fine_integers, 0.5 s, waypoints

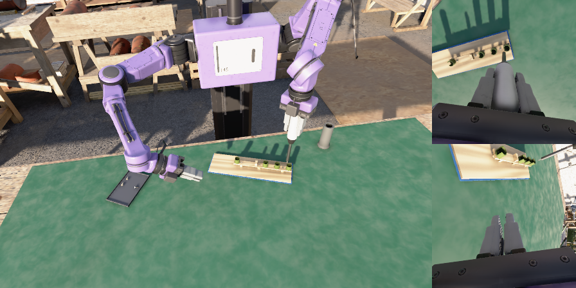R 550 -215 82, 3 84 -54, 24 52 82, 9. L 522 110 220, 0 -1 -100, 72 69 -1, 32. Base. Camera 1143 -174 779, -73 4 -68, 11 99 -7
54958,-21517,8248,-3536,-26606,-14552,912,52227,10972,22030,-12278,-28913,165,3169,0,0,0

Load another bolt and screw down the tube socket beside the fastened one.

52233,-35711,7829,11070,-31101,-11540,956,51902,11322,19680,-12004,-29013,71,0,-1,-1,3
